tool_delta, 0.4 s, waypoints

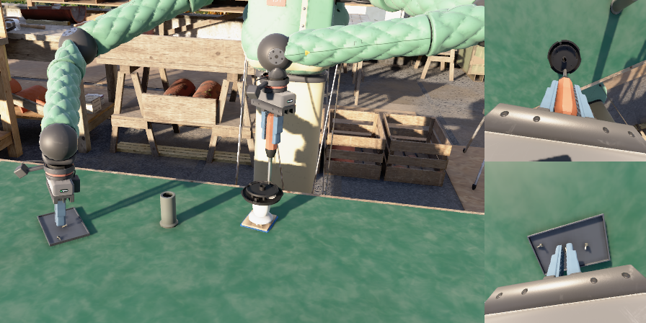R -441 640 1002, -10 99 -6, -48 0 87, 7. L 84 434 1084, 0 100 -1, -63 0 78, 29. Base. Camera 668, 1 42 91, 100 -3 0

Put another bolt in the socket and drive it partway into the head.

R500500500500500500501 L500500494500500500471 B500500500
